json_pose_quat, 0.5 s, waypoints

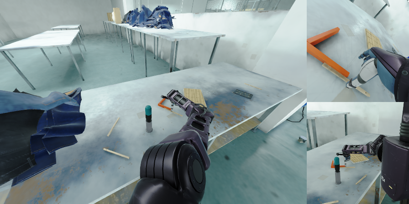R 134 -745 33, 1 0 -100, -25 -97 0, 53, tips 12 -5 104, 13 85 105, 6 37 62, -8 34 55, -18 33 50. Base. Head -70 39. Camera 78 -85 606, 26 -73 -63, -94 -33 0
{"arm": {"position": [0.134, -0.745, 0.033], "rotation": [0.000, 0.992, -0.124, 0.004], "gripper": 0.053, "thumb": [0.012, -0.005, 0.104], "index": [0.013, 0.085, 0.105], "middle": [0.006, 0.037, 0.062], "ring": [-0.008, 0.034, 0.055], "little": [-0.018, 0.033, 0.050]}, "base": [0.000, 0.000, 0.000], "head": [-1.230, 0.682]}

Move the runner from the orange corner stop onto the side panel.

{"arm": {"position": [0.130, -0.718, 0.027], "rotation": [0.013, 0.985, -0.142, 0.093], "gripper": 0.023, "thumb": [0.014, 0.015, 0.091], "index": [0.014, 0.061, 0.091], "little": [-0.018, 0.032, 0.050]}, "head": [-1.228, 0.682]}
